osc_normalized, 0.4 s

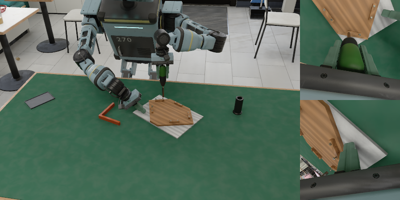R 555 152 781, -9 64 -76, 11 -76 -65, 0. L 449 242 941, 10 3 -99, 19 -98 -1, 36. Base. Camera 1769 449 1752, -79 -17 -59, -18 98 -4

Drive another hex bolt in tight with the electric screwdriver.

[0.006, 0.003, 0.006, 0.000, 0.000, 0.000, 1.00, -0.006, -0.014, -0.019, 0.003, 0.000, -0.012, 0.59, 0.000, 0.000, 0.000]
